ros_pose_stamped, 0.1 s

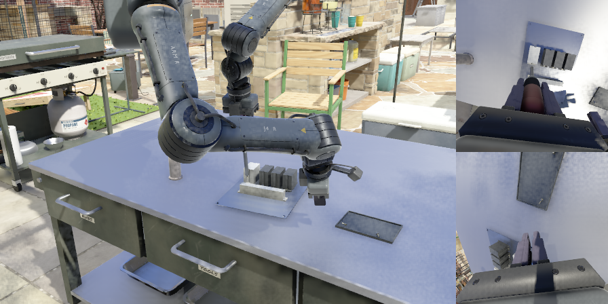R 422 -176 81, 17 49 -86, -14 -85 -51, 9. L 228 41 192, 7 15 -99, 91 -42 0, 34. Base. Camera 212 -1180 601, -2 93 -36, 100 1 -3
right_pose: {position: {x: 0.4219, y: -0.1761, z: 0.0811}, orientation: {x: -0.959, y: 0.089, z: -0.064, w: 0.260}}
right_gripper: {position: 0.0093}
left_pose: {position: {x: 0.2279, y: 0.0406, z: 0.1917}, orientation: {x: -0.839, y: -0.537, z: -0.071, w: 0.043}}
left_gripper: {position: 0.0338}
base: {forward: 0.0000, left: 0.0000, turn_left: 0.000}

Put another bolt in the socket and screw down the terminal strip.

right_pose: {position: {x: 0.4403, y: -0.1749, z: 0.0734}, orientation: {x: -0.956, y: 0.185, z: 0.028, w: 0.228}}
right_gripper: {position: 0.0096}
left_pose: {position: {x: 0.2294, y: 0.0428, z: 0.1829}, orientation: {x: -0.839, y: -0.538, z: -0.070, w: 0.042}}
left_gripper: {position: 0.0101}
base: {forward: -0.0001, left: 0.0001, turn_left: 0.000}
